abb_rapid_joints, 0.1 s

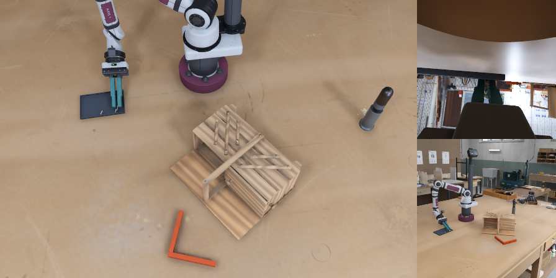R joints 113 63 116 48 77 -21, 97 -304 16, 91 -6 -42, 7 100 0, 7. Camera 879 -82 1090, -49 5 -87, 13 99 -1
MoveAbsJ [113.2,63.4,116.1,48.3,76.8,-21.3], vmax, fine, tool0;
g_MoveTo 6.7;

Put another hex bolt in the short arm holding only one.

MoveAbsJ [112.9,63.2,115.9,48.1,76.3,-20.6], vmax, fine, tool0;
g_MoveTo 4.0;
